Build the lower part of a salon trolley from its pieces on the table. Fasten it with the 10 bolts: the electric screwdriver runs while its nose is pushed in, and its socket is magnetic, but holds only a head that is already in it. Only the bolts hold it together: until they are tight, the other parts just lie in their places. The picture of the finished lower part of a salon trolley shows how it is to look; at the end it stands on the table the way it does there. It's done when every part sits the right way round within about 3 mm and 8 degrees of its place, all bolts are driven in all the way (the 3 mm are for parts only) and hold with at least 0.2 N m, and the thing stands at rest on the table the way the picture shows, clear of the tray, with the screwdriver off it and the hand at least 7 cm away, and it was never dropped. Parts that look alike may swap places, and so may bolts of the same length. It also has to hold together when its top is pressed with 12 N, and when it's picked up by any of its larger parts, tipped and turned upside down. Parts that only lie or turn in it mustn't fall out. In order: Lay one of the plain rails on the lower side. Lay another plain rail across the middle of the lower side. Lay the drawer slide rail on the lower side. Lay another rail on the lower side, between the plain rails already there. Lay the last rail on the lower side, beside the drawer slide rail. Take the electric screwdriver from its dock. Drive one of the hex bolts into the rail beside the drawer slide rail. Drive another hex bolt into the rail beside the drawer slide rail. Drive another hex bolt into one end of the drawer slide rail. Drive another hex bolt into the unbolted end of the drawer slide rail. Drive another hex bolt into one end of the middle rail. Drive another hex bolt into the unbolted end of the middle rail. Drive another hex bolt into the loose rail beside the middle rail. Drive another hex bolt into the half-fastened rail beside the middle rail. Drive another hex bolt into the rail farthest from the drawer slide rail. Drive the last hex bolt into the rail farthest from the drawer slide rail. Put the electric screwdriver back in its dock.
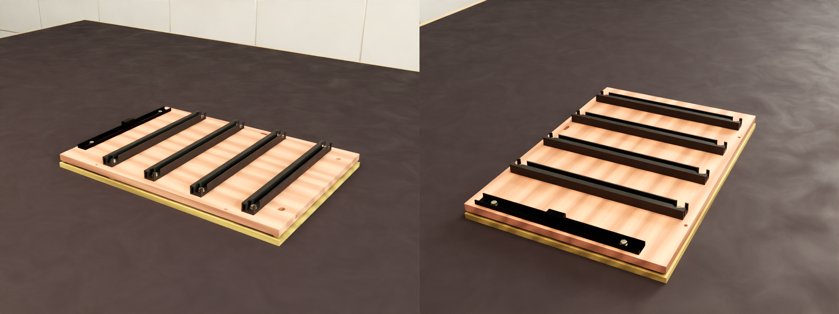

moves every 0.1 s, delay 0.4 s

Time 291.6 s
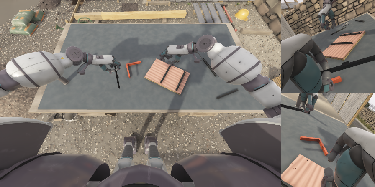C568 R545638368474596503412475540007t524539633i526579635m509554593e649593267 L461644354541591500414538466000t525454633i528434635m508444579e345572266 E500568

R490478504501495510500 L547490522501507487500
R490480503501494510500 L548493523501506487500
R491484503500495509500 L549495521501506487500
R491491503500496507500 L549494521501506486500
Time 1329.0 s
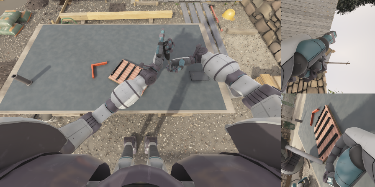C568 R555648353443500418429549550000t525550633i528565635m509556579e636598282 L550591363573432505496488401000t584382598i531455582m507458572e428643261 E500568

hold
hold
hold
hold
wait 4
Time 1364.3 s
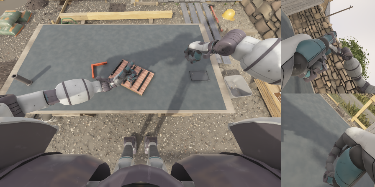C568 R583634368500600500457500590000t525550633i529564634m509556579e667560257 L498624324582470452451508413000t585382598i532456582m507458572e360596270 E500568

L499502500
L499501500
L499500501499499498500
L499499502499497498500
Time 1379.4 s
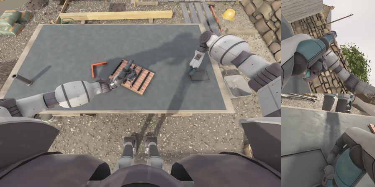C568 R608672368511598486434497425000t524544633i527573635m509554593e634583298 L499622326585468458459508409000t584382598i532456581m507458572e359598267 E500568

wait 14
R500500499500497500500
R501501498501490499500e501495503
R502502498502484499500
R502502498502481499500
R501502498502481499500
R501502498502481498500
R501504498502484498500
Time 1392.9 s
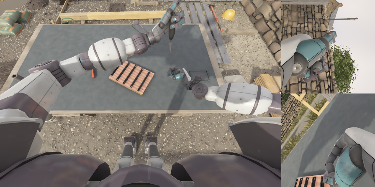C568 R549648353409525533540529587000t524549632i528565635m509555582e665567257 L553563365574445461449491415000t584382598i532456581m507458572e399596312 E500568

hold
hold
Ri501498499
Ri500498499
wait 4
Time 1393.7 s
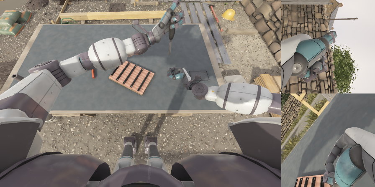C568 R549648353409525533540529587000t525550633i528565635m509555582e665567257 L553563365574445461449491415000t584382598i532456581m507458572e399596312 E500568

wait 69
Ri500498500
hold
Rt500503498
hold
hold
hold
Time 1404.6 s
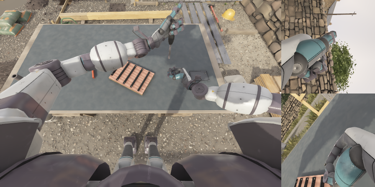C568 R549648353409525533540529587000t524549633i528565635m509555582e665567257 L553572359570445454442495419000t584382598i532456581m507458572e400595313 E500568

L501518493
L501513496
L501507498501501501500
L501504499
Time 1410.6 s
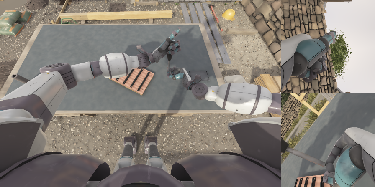C568 R549648353409525533540529587000t524550633i528565635m509555582e665567257 L554592351563445444434500425000t584382598i531456581m507458572e406600312 E500568

L500501500
L500501499
hold
hold
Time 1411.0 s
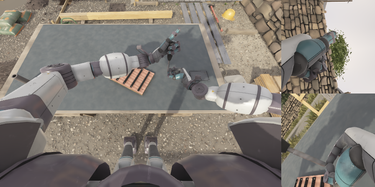C568 R549648353409525533540529587000t523550633i528565635m509555582e665567257 L555592351563446444434500425000t584382598i531456581m507458572e406600312 E500568

hold
L500499500
L500498500
L500497500
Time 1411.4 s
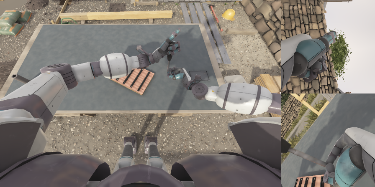C568 R549648353409525533540529587000t523550633i528565635m509555582e665567257 L555593351563446444434500425000t584382598i531456581m507458572e406600312 E500568

L500495500
L499493501
L499492501
L499492501
Ri501497498 L500495501
Rt501503499m500501498
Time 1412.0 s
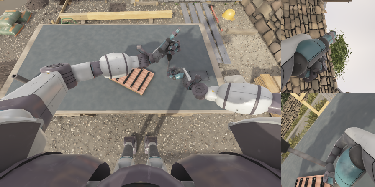C568 R549648353409525533540529587000t524550633i528565635m509555582e665567257 L555591351563445444434500425000t584382598i531456581m507458572e406600312 E500568

L500499500
Rm500501497
R500500500
hold
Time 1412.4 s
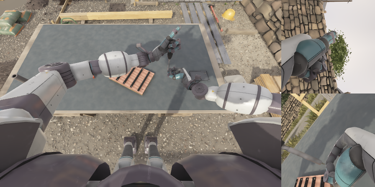C568 R549648353409525533540529587000t524551632i528564635m509555581e665567257 L554589352563445444434500425000t584382598i531456581m507458572e405599313 E500568

hold
hold
hold
hold
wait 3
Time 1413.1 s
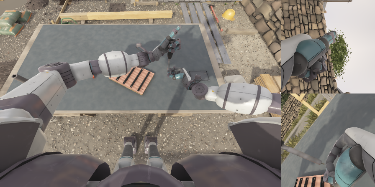C568 R549648353409525533540529587000t524551632i528564635m509556579e665567257 L554589352563445444434500425000t584382598i531456581m507458572e405599313 E500568

hold
hold
hold
hold
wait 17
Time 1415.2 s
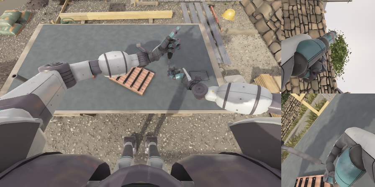C568 R549648353409525533540529587000t524551632i528564635m509556579e665567257 L554589352563445444434500425000t584382598i531456581m507458572e405599313 E500568

hold
hold
hold
hold
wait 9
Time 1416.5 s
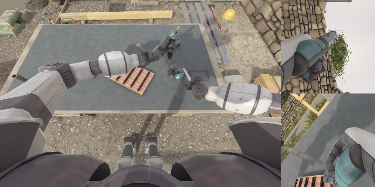C568 R549648353409525533540529587000t524551632i528564635m509556579e665567257 L554589352563445444434500425000t584382598i531456581m507458572e405599313 E500568

hold
hold
hold
hold
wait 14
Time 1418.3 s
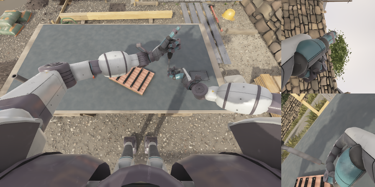C568 R549648353409525533540529587000t524551632i528564635m509556579e665567257 L554589352563445444434500425000t584382598i531456581m507458572e405599313 E500568

hold
hold
hold
hold
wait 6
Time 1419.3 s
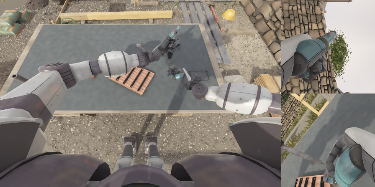C568 R549648353409525533540529587000t524551632i528564635m509556579e665567257 L554589352563445444434500425000t584382598i531456581m507458572e405599313 E500568

hold
hold
hold
hold
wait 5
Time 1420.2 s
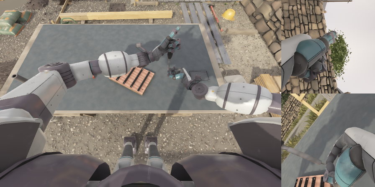C568 R549648353409525533540529587000t524551632i528564635m509556579e665567257 L554589352563445444434500425000t584382598i531456581m507458572e405599313 E500568

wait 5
R503499498 L500498500
R508497497 L500497500
R514496496500502500500t500499500i499500499m500499503 L500496500
R519497496499503500500t500495501i499505500m500498509 L499496500
R521497497496506500500t500493501i499508500m500499509 L498497501501499501500
R521496498493509501500m500500508 L497498501
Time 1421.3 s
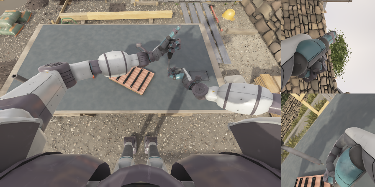C568 R551647352409525533540529587000t524551632i528564635m509556579e665566256 L554588352563445444434500425000t584382598i531456581m507458572e405599313 E500568

R519496500492513501500m499500506 L495499501502498502500
R518497502491515500500t500498500 L494500502502497502500
R517498502489516500500 L493501502502496502500
R516499502489516501500 L493503502502496502500
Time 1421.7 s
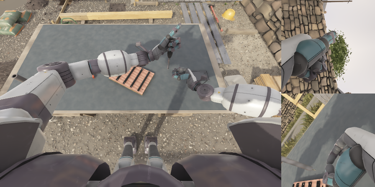C568 R559646351412526540547534582000t524545633i527571635m509554589e668561252 L554587352563446445434500425000t584382598i531456581m507458572e404598313 E500568

R516501502489516501500 L493503503503496502500
R516501502489516500500 L492504503503497502500
R516501503489516500500 L492505502502497502500
R515500503489516500500 L493506501502496502500
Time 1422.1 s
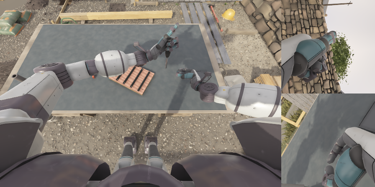C568 R567645353421531553561544566000t524544633i527573635m508554592e669558251 L551588353567449446438501422000t584382598i531456581m507458572e401598311 E500568

R516500504489516500500 L494506501502496502500
R516499505490516500500 L494505502502497502500
R516500505490516501500 L493506502503497502500
R516501505489516501500 L492507502503496502500
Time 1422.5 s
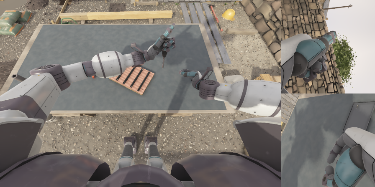C568 R575646354436541565574554539000t524544633i527573635m508554592e669556252 L548591354572453449443502418000t584382598i531456581m507458572e397599308 E500568

R515501505489516500500 L493506502502496502500
R514501505489516500500 L493506502502497502500
R516501505489516500500 L493508502502497503500
R517501505489516501500 L493509502502496503500
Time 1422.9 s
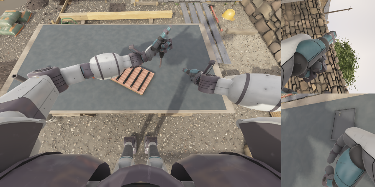C568 R582647356449549571579559516000t524544633i527573635m508554592e669556255 L545593355575456451446503416000t584382598i531456581m507458572e395600306 E500568

R517503505489516501500 L493509501502496502500
R516503506489516500500 L493509501503497502500
R516503506489516500500e494500519 L493508502503497502500
R516503506489516500500 L493509503502496502500
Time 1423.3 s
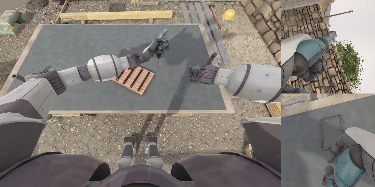C568 R590647358466560572579560488000t524544633i527573635m508554592e667556259 L543597356579459454451503413000t584382598i531456581m507458572e393601303 E500568

R517503507489516500500 L494511503502496502500
R517503507489516501500 L494510502502497502500
R517505506489516501500 L495509502502497502500
R518506506489516500500 L494509502502497502500
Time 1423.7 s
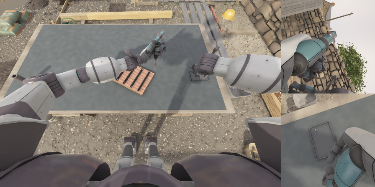C568 R599649360483572567571556458000t524544633i527573635m508554592e665556267 L539601357582463457456505410000t584382598i531456581m507458572e390603299 E500568

R516506506489516500500 L495508502502497502500
R516506507489516501500 L495508501502498502500
R516507508489516501500 L497508500
R518506508489516500500 L498507500501499501500
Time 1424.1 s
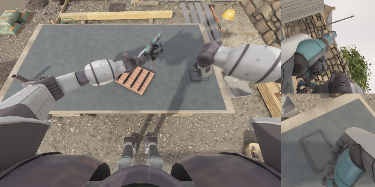C568 R606652362497582557558548434000t524544633i527573635m508554592e662558273 L537606358585466460460507409000t584382598i531456581m507458572e389605296 E500568

R518506507490516500500 L500506499
R519506507490516500500 L501506499
R518507506489516501500 L501505499
R518508506489515501500 L501505500
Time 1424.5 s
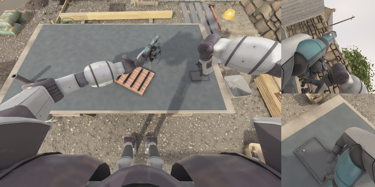C568 R614655364508590543539537416000t524544633i527573635m508554592e658560280 L535609358586468462462508408000t584382598i531456581m507458572e388606295 E500568

R519509507490515500500 L500506501
R518509508490516500500 L499506501
R517510507490516500500 L499506501
R516511506490514500500 L500505500
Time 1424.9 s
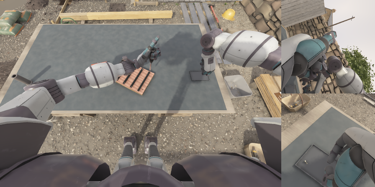C568 R621657366514595528520525405000t524544633i527573635m508554592e654563285 L536612358587468462462508408000t584382598i531456581m507458572e389607294 E500568

R514514504492511500500 L500505499
R511517502495509500500 L500505500
R506519501497505500500e489507509 L500504500
R502519501499502500500 L500503499
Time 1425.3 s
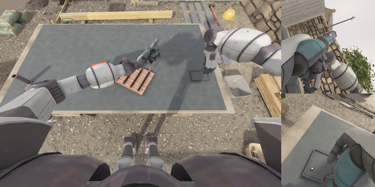C568 R629662368518598509497510400000t524544633i527573635m508554592e648567292 L535614359587468462462508408000t584382598i531456581m507458572e390608294 E500568

R500514501 L499502499
R500508499
hold
hold
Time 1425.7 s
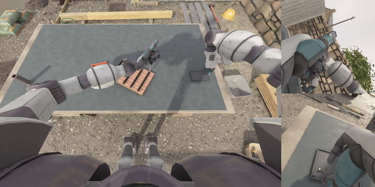C568 R633670369517598499486502401000t524544633i527573635m508554592e640572299 L535617358587468462462508408000t584382598i531456581m507458572e390609294 E500568

hold
hold
L500500500
R500500500
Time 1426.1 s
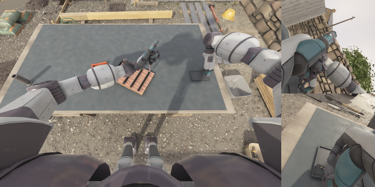C568 R633672369518598500486502401000t524544633i527573635m508554592e640573299 L535617358587468462462508408000t584382598i531456581m507458572e390609294 E500568

hold
hold
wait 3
R500500500
hold
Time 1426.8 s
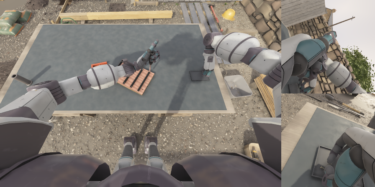C568 R633672369518598500486502401000t524544633i527573635m508554592e640573299 L535617358587468462462508408000t584382598i531456581m507458572e390609294 E500568

hold
hold
hold
hold
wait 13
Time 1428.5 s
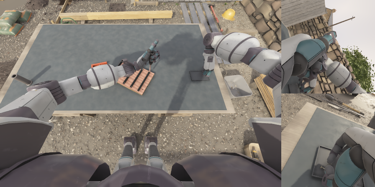C568 R633672369518598500486502401000t524544633i527573635m508554592e640573299 L535617358587468462462508408000t584382598i531456581m507458572e390609294 E500568

hold
hold
hold
hold
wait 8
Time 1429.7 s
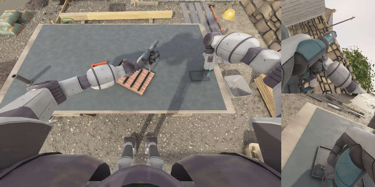C568 R633672369518598500486502401000t524544633i527573635m508554592e640573299 L535617358587468462462508408000t584382598i531456581m507458572e390609294 E500568

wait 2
L500501500
L501503500
L501504500
L501503500
L500502500
L500502499
L500503500
L500503500
